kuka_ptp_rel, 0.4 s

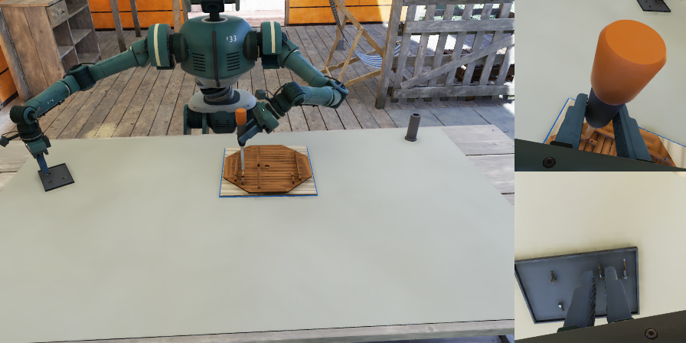R joints 27 72 -23 65 -106 87 -144, 395 -622 34, 0 1 -100, -79 -61 -1, 12. L joints 52 44 -45 102 -83 67 -37, 492 89 188, 14 -79 -60, -98 -17 0, 29. Torso joints 332. Base. Camera 1610 95 793, -83 3 -55, 5 100 -1

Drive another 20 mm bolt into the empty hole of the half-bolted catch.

R: PTP_REL {A1 -0.23, A2 -0.39, A3 -0.20, A4 -0.32, A5 -0.57, A6 -0.69, A7 1.88}
L: PTP_REL {A1 -0.66, A2 0.58, A3 0.02, A4 1.20, A5 -0.19, A6 -0.50, A7 0.43}
L: GRIP(0.1)
